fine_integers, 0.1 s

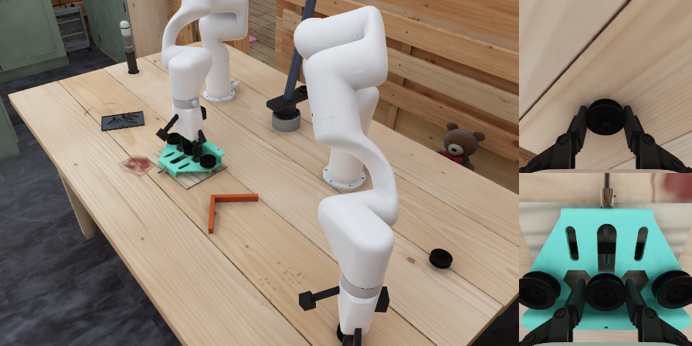R 367 -28 52, 0 0 -100, 10 -100 0, 53. L 439 691 24, 0 0 -100, -67 -74 0, 49. Camera 890 962 810, -49 -61 -62, -78 62 0
36730,-2802,5235,31367,1511,70,5335,43923,69133,2439,29269,-11325,40,4911

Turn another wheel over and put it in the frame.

36728,-2812,5267,31365,1507,67,6426,43930,69128,2476,29275,-11340,35,3028
